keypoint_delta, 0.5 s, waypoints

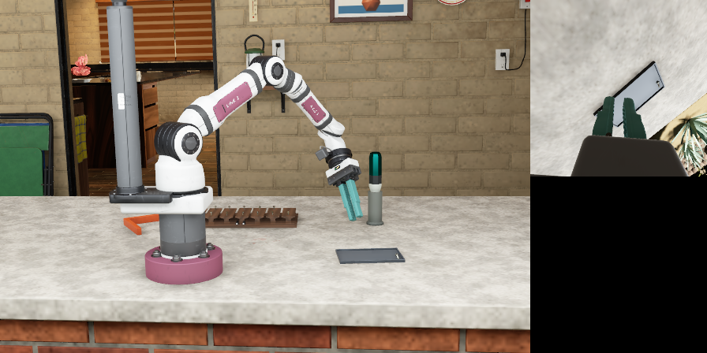R 214 412 1691, 19 79 -58, 69 -52 -50, 10. Camera 487, 0 18 98, 100 2 0

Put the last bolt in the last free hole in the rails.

R570531441469461452485477474
